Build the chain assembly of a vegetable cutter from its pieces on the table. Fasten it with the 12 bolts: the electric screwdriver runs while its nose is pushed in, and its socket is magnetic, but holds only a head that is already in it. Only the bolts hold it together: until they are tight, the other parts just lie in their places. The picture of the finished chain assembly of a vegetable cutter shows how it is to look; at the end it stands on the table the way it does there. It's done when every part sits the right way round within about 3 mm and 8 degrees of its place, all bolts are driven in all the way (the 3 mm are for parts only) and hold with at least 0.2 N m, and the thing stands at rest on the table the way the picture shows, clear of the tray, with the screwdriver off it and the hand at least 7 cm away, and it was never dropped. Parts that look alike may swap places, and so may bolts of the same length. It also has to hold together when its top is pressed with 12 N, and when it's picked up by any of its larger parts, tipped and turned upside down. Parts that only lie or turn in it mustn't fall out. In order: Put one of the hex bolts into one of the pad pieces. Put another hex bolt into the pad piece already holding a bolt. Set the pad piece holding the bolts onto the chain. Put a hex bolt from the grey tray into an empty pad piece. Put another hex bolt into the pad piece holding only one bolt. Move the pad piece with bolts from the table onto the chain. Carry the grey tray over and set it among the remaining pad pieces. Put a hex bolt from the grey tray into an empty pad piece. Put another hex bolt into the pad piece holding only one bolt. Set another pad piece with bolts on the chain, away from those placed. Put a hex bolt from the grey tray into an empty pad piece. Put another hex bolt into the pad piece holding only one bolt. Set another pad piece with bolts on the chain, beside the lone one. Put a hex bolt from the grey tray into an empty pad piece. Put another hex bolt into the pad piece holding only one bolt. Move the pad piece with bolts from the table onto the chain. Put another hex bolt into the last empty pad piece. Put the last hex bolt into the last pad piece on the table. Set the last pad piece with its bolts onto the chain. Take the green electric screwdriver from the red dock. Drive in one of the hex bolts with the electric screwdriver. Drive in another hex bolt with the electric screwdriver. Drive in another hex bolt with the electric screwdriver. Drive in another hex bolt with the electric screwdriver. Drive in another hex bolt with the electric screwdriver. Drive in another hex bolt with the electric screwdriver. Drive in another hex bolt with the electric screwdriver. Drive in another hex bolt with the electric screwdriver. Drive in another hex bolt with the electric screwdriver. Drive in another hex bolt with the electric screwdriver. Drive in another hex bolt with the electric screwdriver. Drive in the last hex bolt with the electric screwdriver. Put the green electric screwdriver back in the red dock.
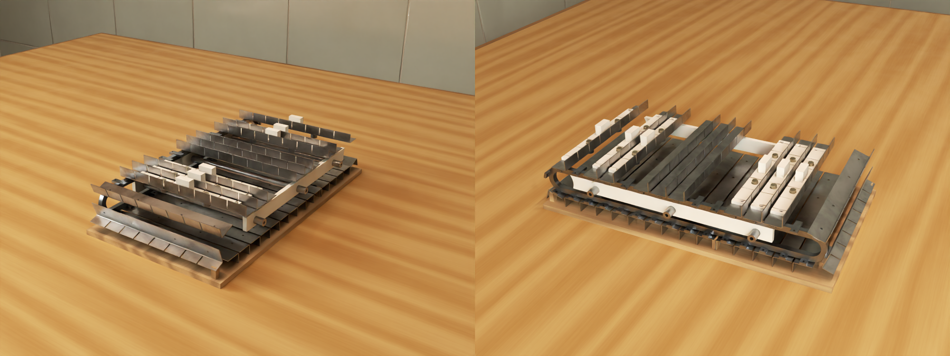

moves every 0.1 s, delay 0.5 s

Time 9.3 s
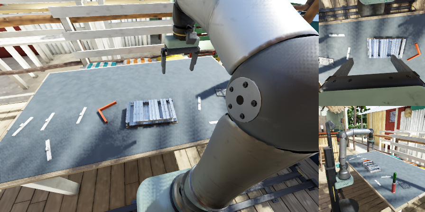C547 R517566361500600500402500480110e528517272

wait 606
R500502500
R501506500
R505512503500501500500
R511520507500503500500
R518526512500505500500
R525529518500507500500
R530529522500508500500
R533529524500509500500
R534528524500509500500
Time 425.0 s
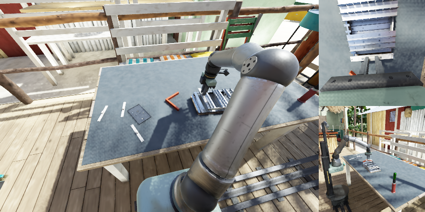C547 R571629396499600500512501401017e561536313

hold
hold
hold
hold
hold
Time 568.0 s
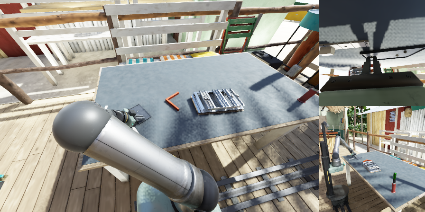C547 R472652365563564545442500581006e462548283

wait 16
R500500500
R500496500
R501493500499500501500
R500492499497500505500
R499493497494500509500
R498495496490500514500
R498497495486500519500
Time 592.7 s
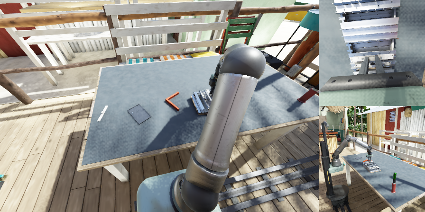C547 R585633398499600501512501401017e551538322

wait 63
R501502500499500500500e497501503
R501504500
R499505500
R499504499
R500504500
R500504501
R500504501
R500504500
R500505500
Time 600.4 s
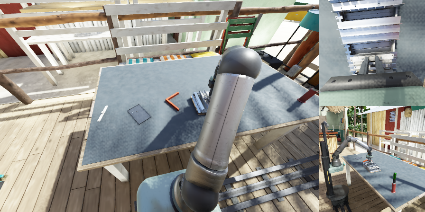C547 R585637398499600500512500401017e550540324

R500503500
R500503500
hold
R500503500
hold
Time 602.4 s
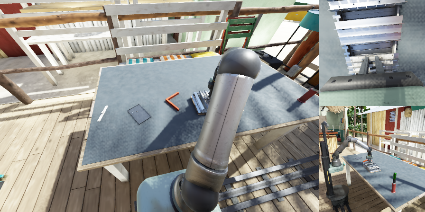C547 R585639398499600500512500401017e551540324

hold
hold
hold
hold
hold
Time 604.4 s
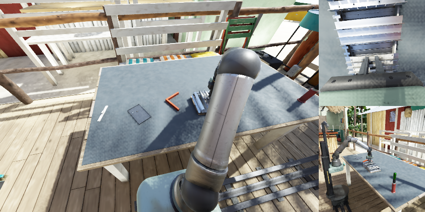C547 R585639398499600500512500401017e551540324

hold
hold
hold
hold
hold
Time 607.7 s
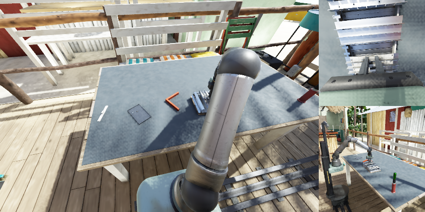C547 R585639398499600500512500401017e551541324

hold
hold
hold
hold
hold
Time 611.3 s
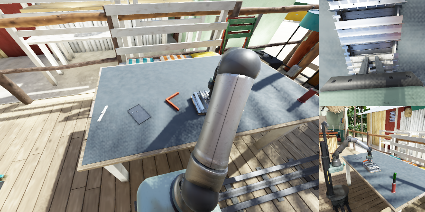C547 R585639398499600500512501401022e551540324

R498490500
R495488499500501501494
R486490498499504504500
R477495497499508506494
R469498496500512507500
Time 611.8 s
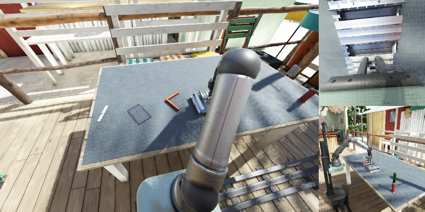C547 R585639397499600500512500401024e551540324

R464499495500516507500
R462500494500518506500
R461502494501519505500
R462501494502520505500
R462499494501520505503
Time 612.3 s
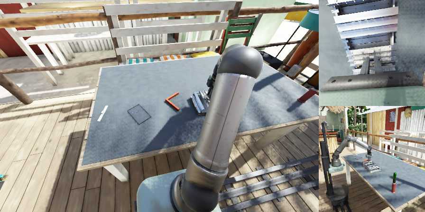C547 R577634396493600500503500400012e548537321

R462500494501520505500
R462501494502521504496
R462502495502521503500
R461502495502520503500
R462503494503520504500
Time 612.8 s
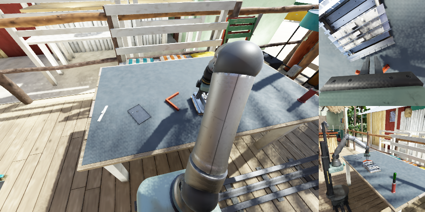C547 R558634393484599506471501404012e542532316

R463502494503521503500
R463501495503521503500
R463501495503520503500
R463502495504520502500
R462504495504520502500
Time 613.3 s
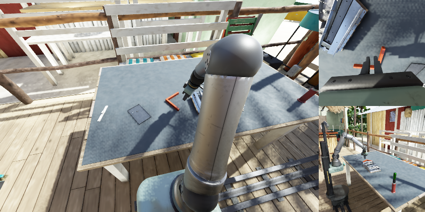C547 R535635390481597517433500425010e532526306

R462503494504521502500
R462503494504521501500
R461502494504520501500
R462503494504520501500
R462503495505520500500e464505490
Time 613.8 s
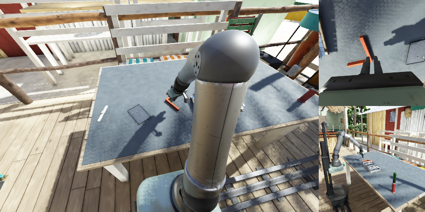C547 R514636387486594531410500457010e523523299

R461503495505520500500
R461503495506519500500e456511486
R461504495507517499500
R462506495510513498500
R462508495513508497500
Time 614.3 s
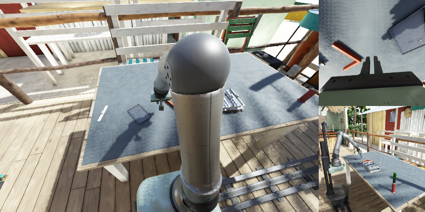C547 R495638384496591540400500491010e510524294

R461510495515504497500
R462513495516502496500
R467514495515500496500
R473515495513499497500
R484514497509500498500
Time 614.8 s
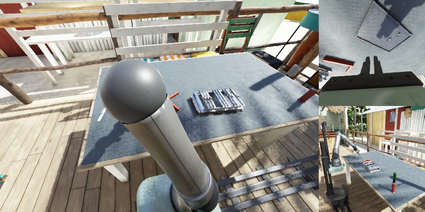C547 R472640381514584553403500524010e478534282

R491511498505500499500
R497506499
hold
hold
R500500500500500499500
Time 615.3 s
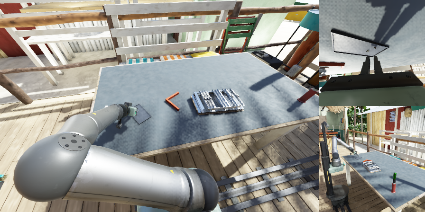C547 R454647378519566572404499526010e452557262

hold
hold
hold
hold
hold
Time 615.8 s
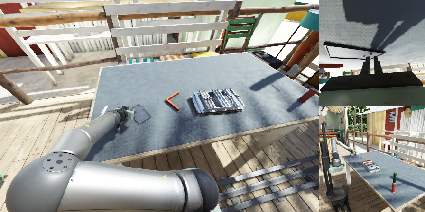C547 R453650378520564574404499527010e450560261

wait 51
R500501500
R501503500
R501505500500501500500
R501505500
R500504500
R501504500
R500503501
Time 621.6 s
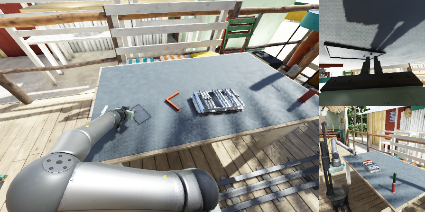C547 R453650378520564574404500527010e450560261

hold
R500502500
hold
hold
hold
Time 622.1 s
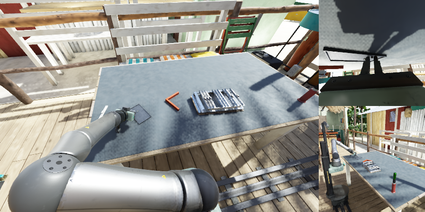C547 R454652378521564574404500527010e449562261

hold
hold
hold
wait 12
R500502500500500501497
hold
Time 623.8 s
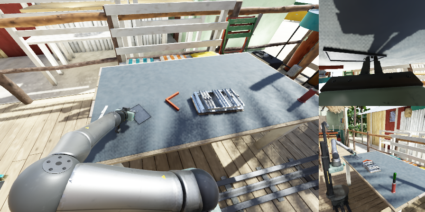C547 R453652378521564574404500527010e448562261

R500502500499500500497
hold
hold
hold
hold
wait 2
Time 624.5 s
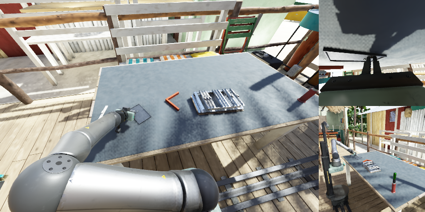C547 R453652378521564574404500527006e448562261

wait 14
R499499500
R500495500
R499491500497500501500
R496488500492500502500
R492489499485500504500
R489491498479500506500
R487492498476501507500
R485493498474501508500
R483495497476504508500
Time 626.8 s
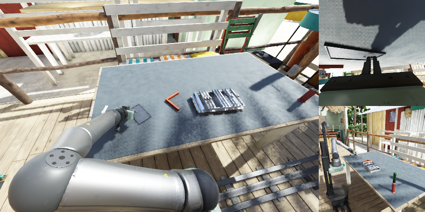C547 R453650378520567572404500528006e451559262

R480497497479510508500
R476499496483517507500
R476500496486521507500
R475501495488523507500
R476501497490524507500
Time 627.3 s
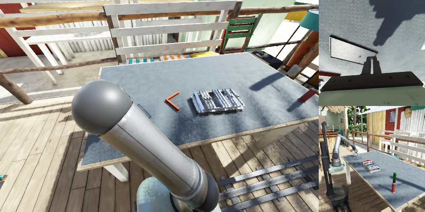C547 R445645376511593534405500531006e475538291

R476501497491524508500
R476501497492525508500
R476501498494525508500
R476501497495524509500
R477501496495524510500
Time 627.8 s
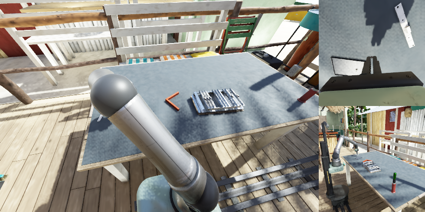C547 R432644374505600506424500565006e472546302

R476501496496524511500
R476501496497524512500
R476501495498524512500
R477503496499522513500
R478504496500518514500
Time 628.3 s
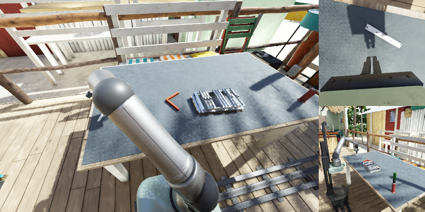C547 R419645372488599495462501593006e470550305

R484505497500513513500
R489507498501508511500
R494507500501503508500
R498508500
R500506500
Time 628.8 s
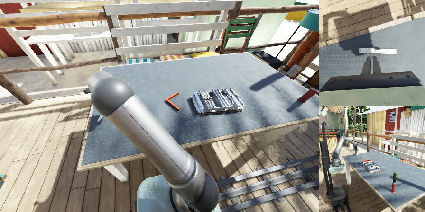C547 R406646370463593501504500600006e471548303

hold
hold
hold
hold
hold
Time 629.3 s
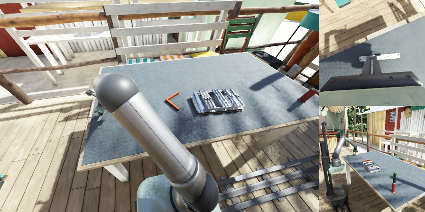C547 R403650370453588505511501599006e473547305

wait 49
R501502499
R502504497
R502505496
R501505498
R500505500
R499504500
R499502499
R500501500
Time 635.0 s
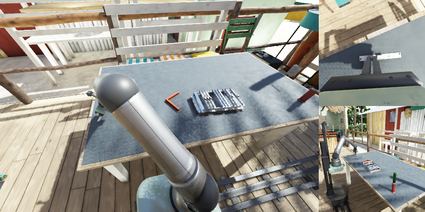C547 R403651369453588505511501599006e473547305

R501501500
hold
R500500500
R498500501
R498500500
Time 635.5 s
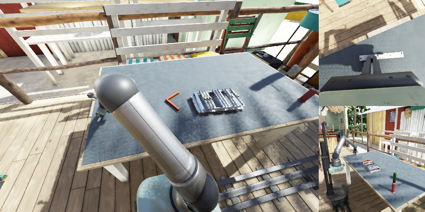C547 R403653369453588505511501599006e473548306

R499500499
R500500498
hold
R501500499
R502500501
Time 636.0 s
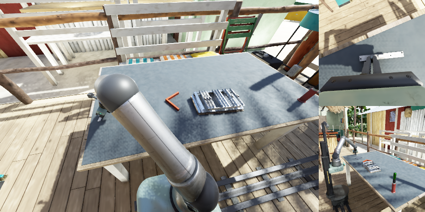C547 R403653369453588505511501599006e472548306

R501500502
R500500502
R499501501
hold
R499501500
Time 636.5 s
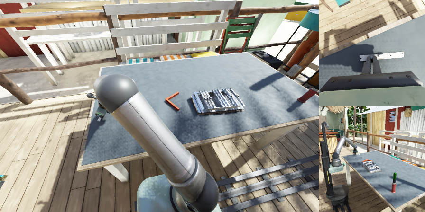C547 R403653368453588505511501599006e473547306

hold
hold
hold
hold
hold
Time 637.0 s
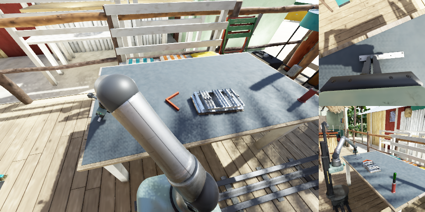C547 R403653369453588505511501599006e472548306

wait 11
R499500500500500500504
hold
R500500500
R501496500
R501492500
R501489500500500498500
R503487501500500496500
R510489501499497492500
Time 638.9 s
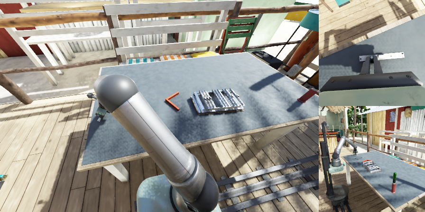C547 R403654369453588505511501599010e472548306

R518493503499494487500
R527497505500490484500
R533498507500486483500
R536498508501483484500
R537499507502482485500
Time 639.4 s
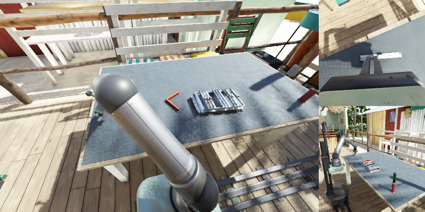C547 R404649369456590504511500599010e472546304

R537500506502482486500e498500498
R536501507503482486500
R535501507505482486500
R535500507506483486500
R535501506507483486500
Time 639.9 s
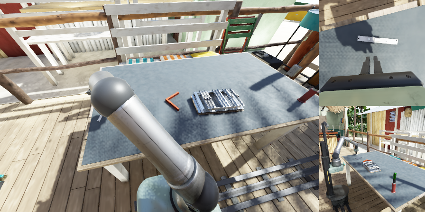C547 R419647372482598498489500599010e470548303

R534501507508484485500
R531501506511488483500
R527502505514492481500
R522503504516496478500
R518504503517499477500
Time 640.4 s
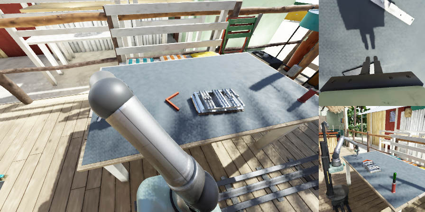C547 R439647376508600505456500590010e470547301

R515504502517500479500
R513503502514500483500
R508504502510500488500
R504504501506500493500
R502502501503500497500
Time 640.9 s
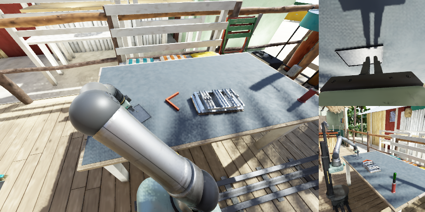C547 R456648379542585532438500579010e458553287

hold
hold
hold
hold
hold
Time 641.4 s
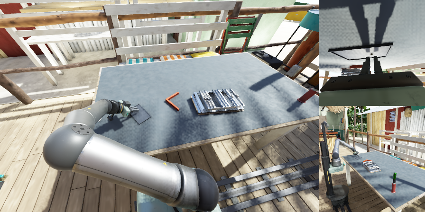C547 R461650380559566547438500579010e449564279

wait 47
R500502500
R501503500
R500504500500499499500
R500504500
R499503500500500500500
R500503501
hold
R500502500
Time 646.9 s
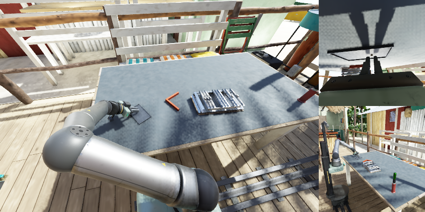C547 R461651380560565547438500579010e448565279

hold
hold
hold
hold
hold
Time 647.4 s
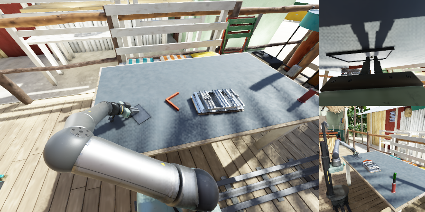C547 R461652380560564548438500578010e447566279

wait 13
R500502500500500500497
hold
R500502500500500501497
hold
hold
hold
hold
hold
hold
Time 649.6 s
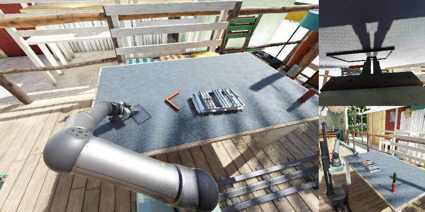C547 R461652380560564548438500578006e447566279

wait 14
R500499500
R500495500
R498489500497500503500
R494487501494500507500
R490488501490500512500
R486491500486500518500
R485493501483500521500
R483495501482501522500
R478497501484505522500
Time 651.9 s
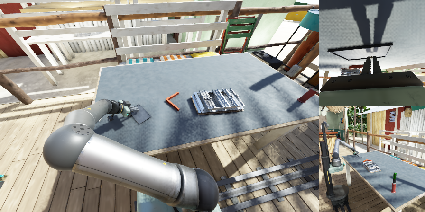C547 R461649380558568546438500578006e449563279

R471498502487510520500
R466500502489513517500
R464501502491516515500
R464501502492518515500
R464503502494518514500
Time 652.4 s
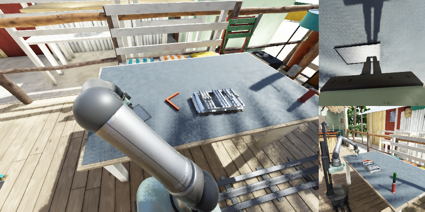C547 R452645381529593522439500579006e466547293

R465503502495518514500
R464502501496519514500
R465501503498519515500
R463502502498518515500
R466503502499516516500
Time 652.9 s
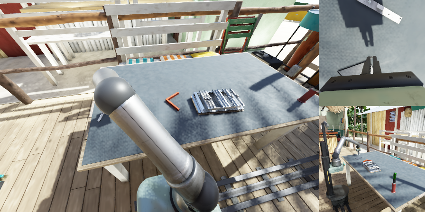C547 R433645382502600501464500593006e470550306

R469504502501514517500
R477505501501510516500
R485508500501506513500
R492510500501503509500
R497510500
